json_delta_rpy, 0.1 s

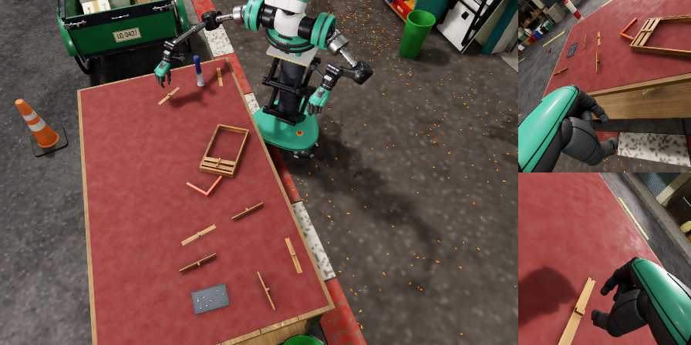R 563 -561 94, 6 -1 -100, 99 -16 6, 14, tips 15 27 124, 15 67 125, 6 44 74, -10 40 66, -21 39 60. L 541 350 261, 0 -1 -100, -96 26 0, 14, tips 15 -26 124, 15 -67 126, 7 -43 75, -10 -40 66, -21 -39 59. Base. Camera 1774 707 1579, -50 -27 -83, -45 89 -2

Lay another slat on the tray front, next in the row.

{"right": {"position": {"x": 0.2, "y": 0.0, "z": -1.4}}}
